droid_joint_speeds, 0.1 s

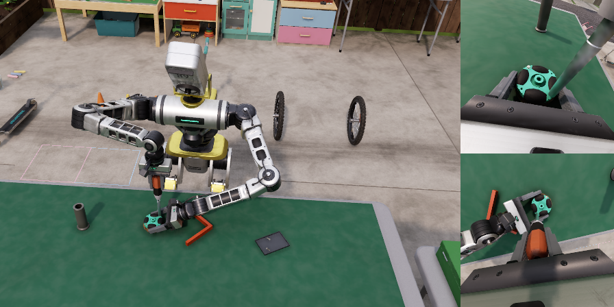R joints 112 30 -99 108 -71 86 -104, 387 -79 196, 0 0 -100, 0 -100 0, 30. L joints 68 27 -102 97 -72 10 -45, 411 -100 17, 11 -89 -44, -99 -12 -1, 78. Torso joints 322. Base. Camera 1525 248 1286, -78 -4 -62, -9 99 5

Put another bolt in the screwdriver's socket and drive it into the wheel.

[-0.02, 0.00, -0.01, 0.01, -0.02, -0.02, 0.00, 1.00, 0.00, 0.00, 0.00, 0.00, 0.00, 0.00, 0.00, 0.38, 0.000, 0.000, 0.000, 0.00]
